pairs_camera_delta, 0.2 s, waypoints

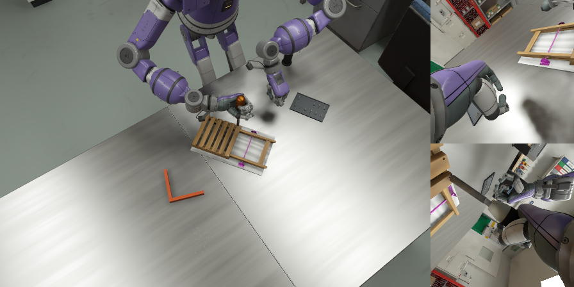R 137 -95 1091, 74 61 -28, 67 -65 38, 0, tips 35 63 103, 20 37 70, 5 36 69, -9 32 64. L 242 -175 1245, 2 45 89, -55 -74 39, 3, tips 18 -34 106, 18 -60 107, 6 -44 74, -10 -40 66. Base. Camera 1100, -3 -45 -89

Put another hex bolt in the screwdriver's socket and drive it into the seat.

R: position x=+0 y=+1 z=+4 rotation rx=-0.1 ry=+0.4 rz=+0.0 thumb thumb_x=+0 thumb_y=+2 thumb_z=-2 index index_x=+1 index_y=+9 index_z=-14 middle middle_x=+0 middle_y=+9 middle_z=-13 ring ring_x=-1 ring_y=+12 ring_z=-11 | L: position x=+0 y=+0 z=+0 grip=-1 thumb thumb_x=+0 thumb_y=-1 thumb_z=+0 index index_x=+0 index_y=+0 index_z=+0 middle middle_x=+0 middle_y=+0 middle_z=+0 ring ring_x=+0 ring_y=+0 ring_z=-1
